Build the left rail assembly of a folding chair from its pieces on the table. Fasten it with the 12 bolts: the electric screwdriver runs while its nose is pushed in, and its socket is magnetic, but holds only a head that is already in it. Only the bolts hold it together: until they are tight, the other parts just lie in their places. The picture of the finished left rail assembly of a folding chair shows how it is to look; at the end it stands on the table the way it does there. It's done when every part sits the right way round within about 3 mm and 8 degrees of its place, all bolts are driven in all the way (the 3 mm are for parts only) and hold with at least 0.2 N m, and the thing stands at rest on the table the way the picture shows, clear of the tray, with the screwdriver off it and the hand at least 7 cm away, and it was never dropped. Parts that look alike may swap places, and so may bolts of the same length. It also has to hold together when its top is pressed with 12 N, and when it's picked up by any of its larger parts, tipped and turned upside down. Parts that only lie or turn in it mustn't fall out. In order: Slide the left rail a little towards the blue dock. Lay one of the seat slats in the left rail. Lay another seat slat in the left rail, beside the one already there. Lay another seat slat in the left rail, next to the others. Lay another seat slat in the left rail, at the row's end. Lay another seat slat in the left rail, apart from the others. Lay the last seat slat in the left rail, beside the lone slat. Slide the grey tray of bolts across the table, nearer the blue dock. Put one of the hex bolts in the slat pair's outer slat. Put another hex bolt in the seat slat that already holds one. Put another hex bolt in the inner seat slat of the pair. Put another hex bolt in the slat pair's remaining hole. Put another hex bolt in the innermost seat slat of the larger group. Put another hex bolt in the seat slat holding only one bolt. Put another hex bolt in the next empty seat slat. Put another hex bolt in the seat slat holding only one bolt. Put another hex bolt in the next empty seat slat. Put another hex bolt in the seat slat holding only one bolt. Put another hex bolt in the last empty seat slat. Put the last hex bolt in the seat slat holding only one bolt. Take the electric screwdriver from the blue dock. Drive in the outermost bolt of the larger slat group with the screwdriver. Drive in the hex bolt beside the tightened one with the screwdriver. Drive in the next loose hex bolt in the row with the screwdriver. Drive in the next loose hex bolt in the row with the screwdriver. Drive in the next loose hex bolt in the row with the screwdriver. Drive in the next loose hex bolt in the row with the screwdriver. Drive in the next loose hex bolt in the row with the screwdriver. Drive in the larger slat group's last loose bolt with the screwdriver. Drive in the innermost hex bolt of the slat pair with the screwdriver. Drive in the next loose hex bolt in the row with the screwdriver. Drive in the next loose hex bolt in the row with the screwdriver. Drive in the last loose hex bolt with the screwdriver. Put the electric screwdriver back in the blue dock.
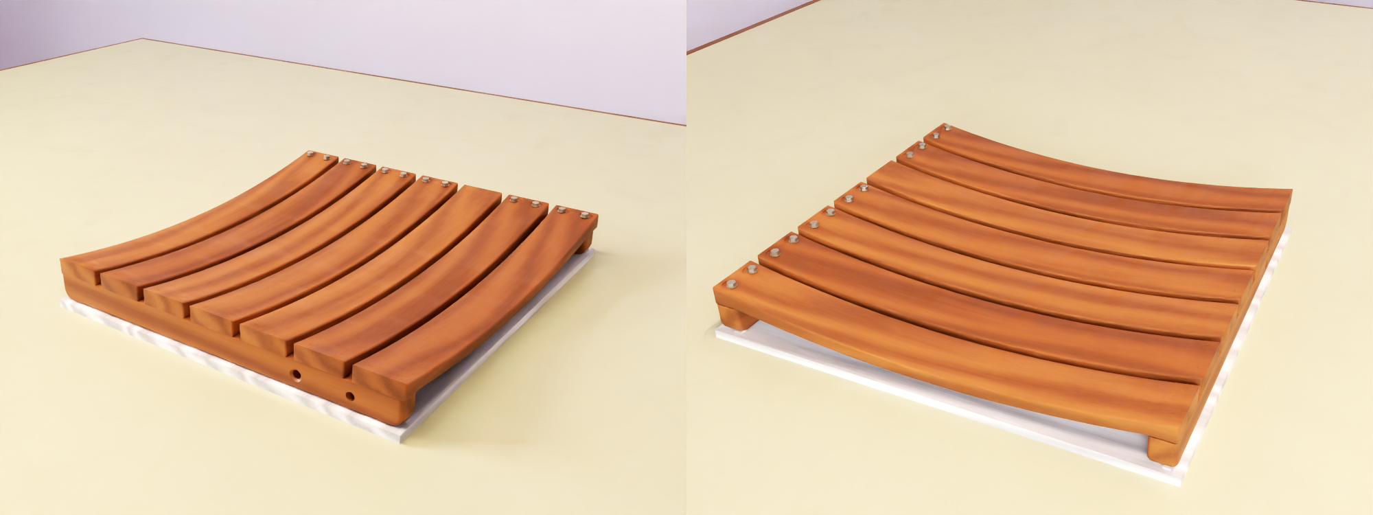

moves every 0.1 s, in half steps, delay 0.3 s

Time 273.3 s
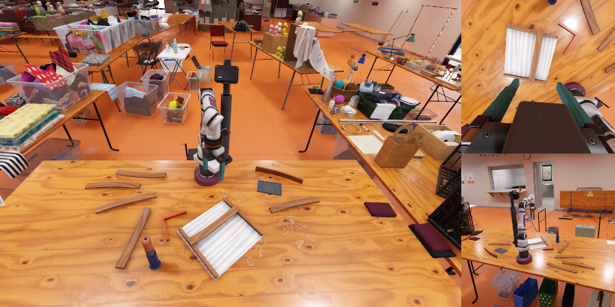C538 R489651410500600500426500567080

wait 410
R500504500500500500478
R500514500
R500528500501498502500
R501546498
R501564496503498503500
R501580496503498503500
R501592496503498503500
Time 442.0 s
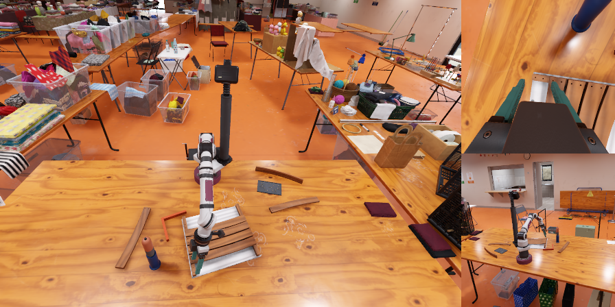C538 R472727356482596480461512591056

R426504586530464497500
R422506583529462494500
R418506575526460491500
R412504567522460488500
R408504555519458487500
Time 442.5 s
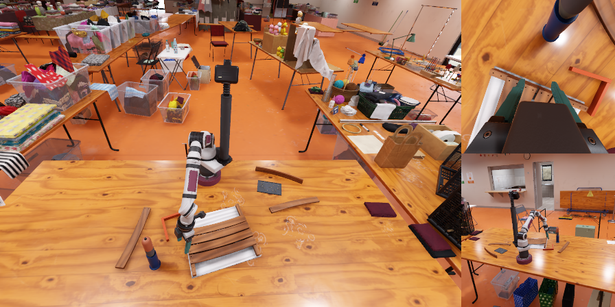C538 R456726375485599497437492577056

R403504544512458487500
R397504529506460487500
R391502515499460489500
R388502505494462492500
R392504498492466493500
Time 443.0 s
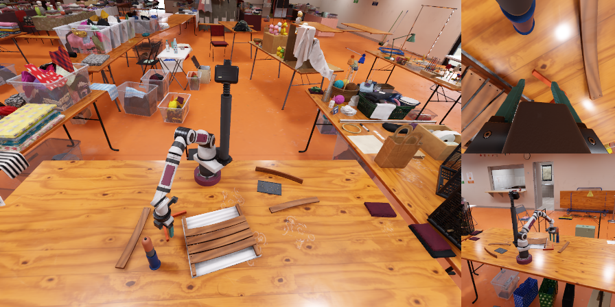C538 R433727391495599510412491547056

R403504495490470497500
R416502495490474499500
R439502496493482502500
R461500497495490503500
R482500499
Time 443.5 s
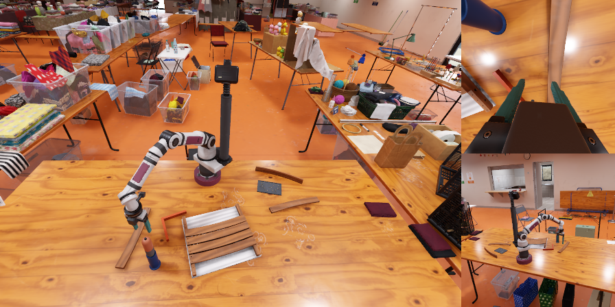C538 R405728392501600504401501517056

R492500498498498501500
hold
R500500500
hold
hold
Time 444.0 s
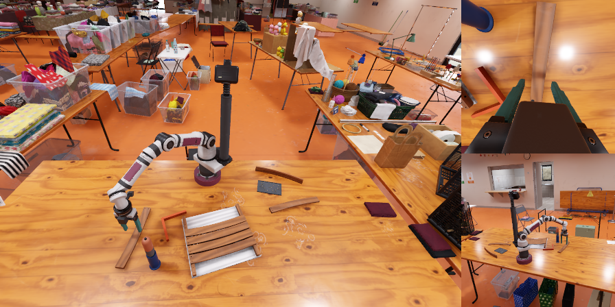C538 R396728392501600500400501508056

hold
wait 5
R499504498
R498510493
R496520484
R497530474
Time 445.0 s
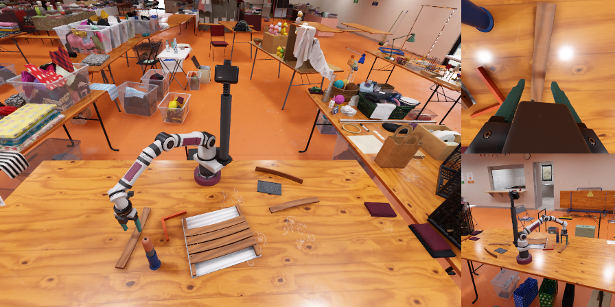C538 R396728392501600500400501508056

R499536470
R497540474499502502500
R497538482
R497532489
R499524496498500499500
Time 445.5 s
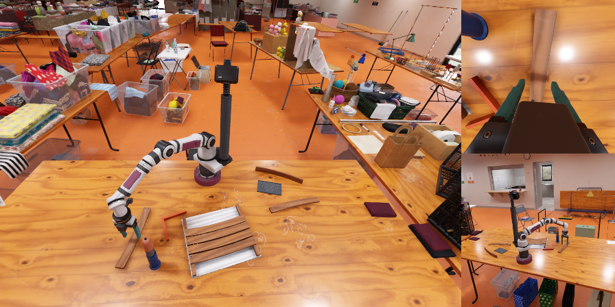C538 R395735386501600501400501508056

R501516498
R500508500
hold
hold
hold
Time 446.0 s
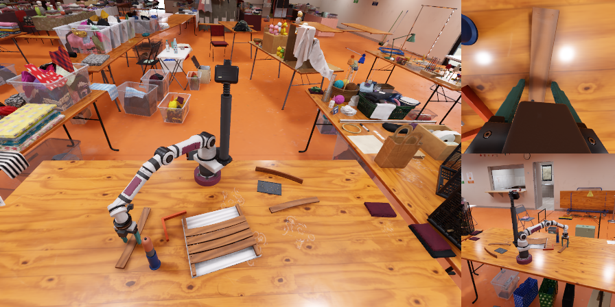C538 R395742384501600500400501508056

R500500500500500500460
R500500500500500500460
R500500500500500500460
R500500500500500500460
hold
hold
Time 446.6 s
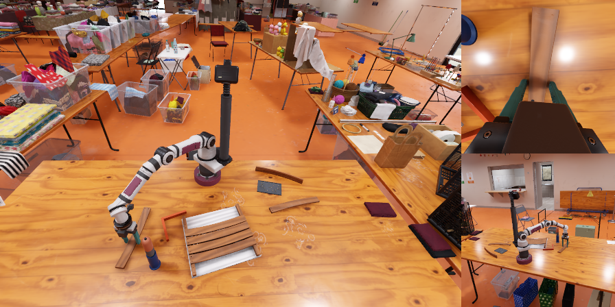C538 R395742384501600500400501508040

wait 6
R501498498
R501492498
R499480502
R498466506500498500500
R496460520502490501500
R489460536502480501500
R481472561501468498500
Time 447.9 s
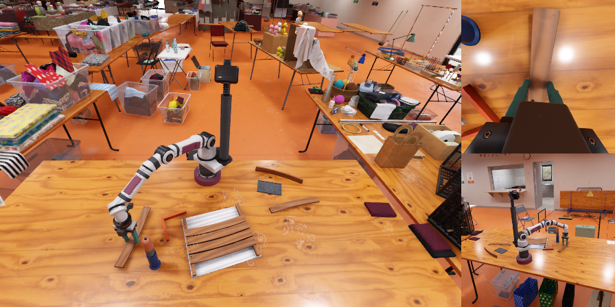C538 R395739384500600500400500508037

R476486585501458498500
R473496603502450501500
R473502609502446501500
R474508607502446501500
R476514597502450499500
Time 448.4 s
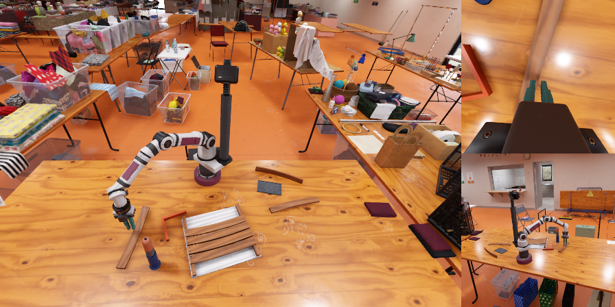C538 R390732402500600499403500477000

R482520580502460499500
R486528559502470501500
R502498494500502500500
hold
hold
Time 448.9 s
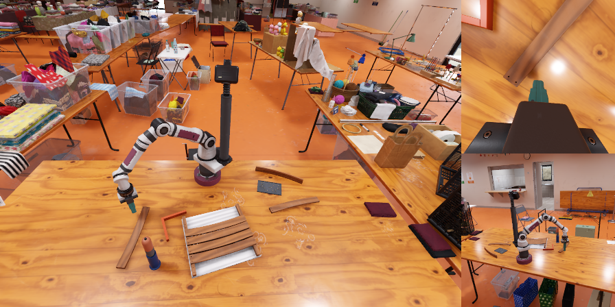C538 R384736424501600499419500441000

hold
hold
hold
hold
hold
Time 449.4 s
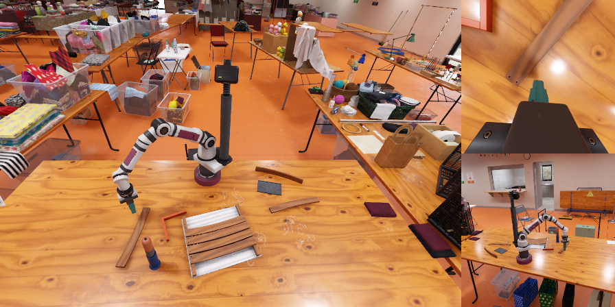C538 R385734421501600499416500446000

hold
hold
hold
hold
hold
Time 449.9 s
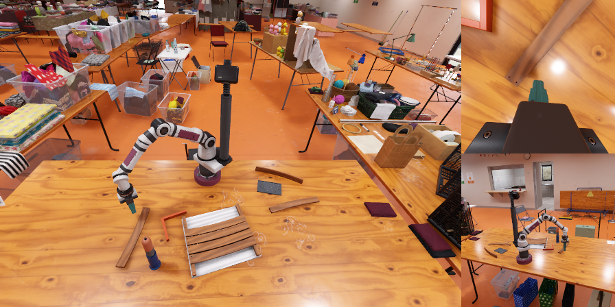C538 R385734421501600499416500446000

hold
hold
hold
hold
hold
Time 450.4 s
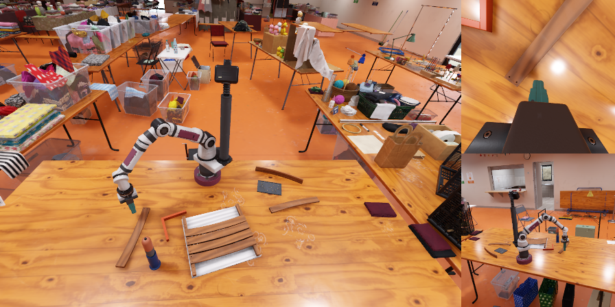C538 R385734421501600499416500446000

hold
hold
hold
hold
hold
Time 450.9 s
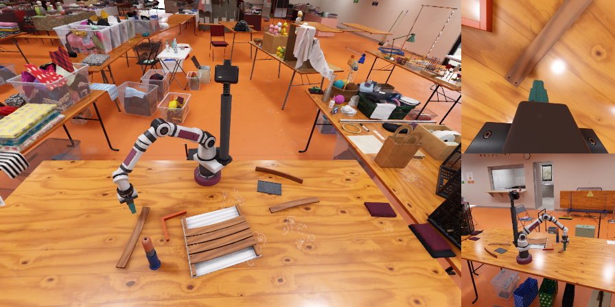C538 R385734421501600499416500446000

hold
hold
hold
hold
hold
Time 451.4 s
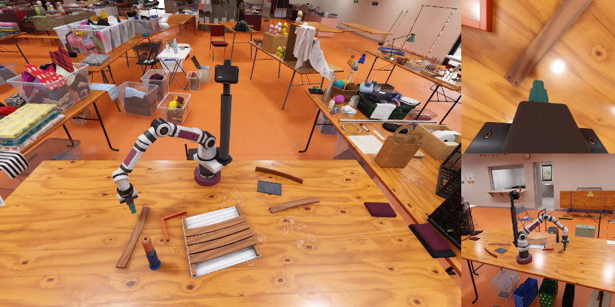C538 R385734421501600499416500446000

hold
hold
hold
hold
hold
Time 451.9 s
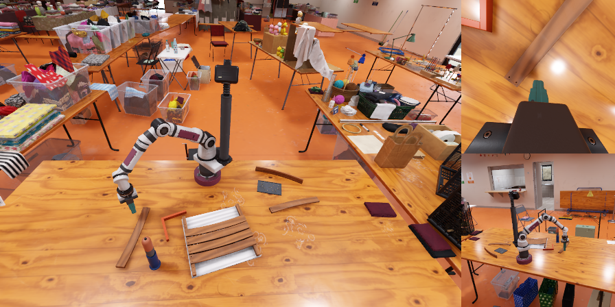C538 R385734421501600499416500446000

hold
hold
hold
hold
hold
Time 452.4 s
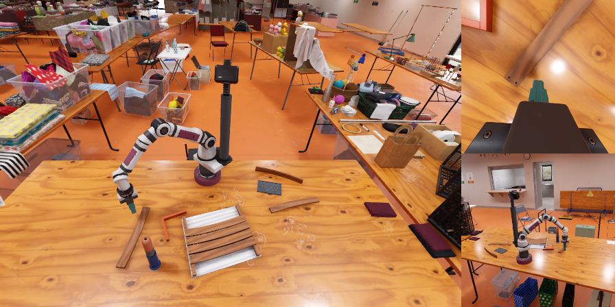C538 R385734421501600499416500446000

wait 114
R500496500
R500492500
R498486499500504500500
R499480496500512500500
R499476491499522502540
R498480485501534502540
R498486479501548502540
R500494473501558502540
